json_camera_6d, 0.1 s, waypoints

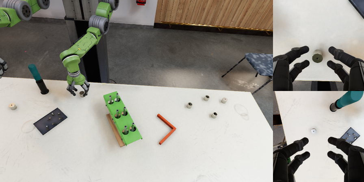R -660 -86 774, -6 66 75, 100 6 3, 42, tips 18 -29 147, 18 29 147, -18 29 147, -18 -29 147. L -340 6 1000, -6 66 75, -100 -6 -3, 42, tips 18 29 147, 18 -29 147, -18 -29 147, -18 29 147. Base. Camera 1591, 7 -66 -75
{"right": {"position": [-0.660, -0.086, 0.774], "rotation": [0.019, -0.752, 0.659, 0.998, 0.055, 0.034], "gripper": 0.042, "thumb": [0.018, -0.029, 0.147], "index": [0.018, 0.029, 0.147], "middle": [-0.018, 0.029, 0.147], "ring": [-0.018, -0.029, 0.147]}, "left": {"position": [-0.340, 0.006, 1.000], "rotation": [-0.020, 0.751, -0.660, -0.998, -0.057, -0.035], "gripper": 0.042, "thumb": [0.018, 0.029, 0.147], "index": [0.018, -0.029, 0.147], "middle": [-0.018, -0.029, 0.147], "ring": [-0.018, 0.029, 0.147]}, "base": [0.000, 0.000, 0.000]}

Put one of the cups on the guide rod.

{"right": {"position": [-0.660, -0.086, 0.774], "rotation": [0.019, -0.750, 0.661, 0.997, 0.060, 0.040], "gripper": 0.042, "thumb": [0.018, -0.029, 0.147], "index": [0.018, 0.029, 0.147], "middle": [-0.018, 0.029, 0.147], "ring": [-0.018, -0.029, 0.147]}, "left": {"position": [-0.341, 0.008, 1.001], "rotation": [-0.019, 0.752, -0.658, -0.998, -0.058, -0.037], "gripper": 0.042, "thumb": [0.018, 0.029, 0.146], "index": [0.018, -0.029, 0.147], "middle": [-0.018, -0.029, 0.147], "ring": [-0.018, 0.029, 0.147]}, "base": [0.000, 0.000, 0.000]}
